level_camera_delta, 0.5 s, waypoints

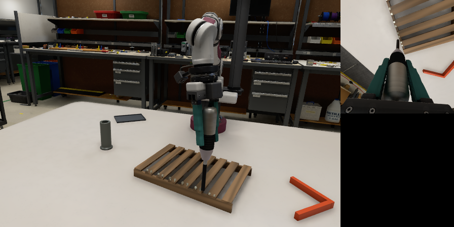R 98 240 552, 11 98 -16, 82 0 57, 36. Camera 428, 1 31 95, 100 -3 0

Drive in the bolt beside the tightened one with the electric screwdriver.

R497499510500500500490
